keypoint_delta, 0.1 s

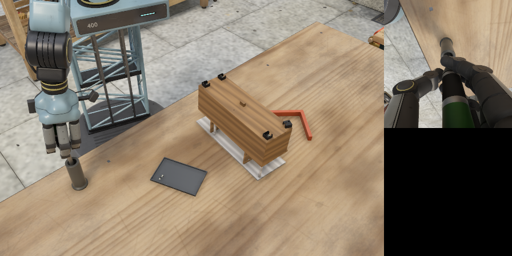R -346 709 646, -12 98 -14, 43 -8 -90, 19, tips 0 -18 176, 30 -5 174, 0 24 178, -30 -7 173. Base. Camera 1638, 0 71 71, 100 0 0

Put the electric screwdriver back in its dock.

R500526501507498485494500512t500513495i500502501m500479491r500500500 B500500500
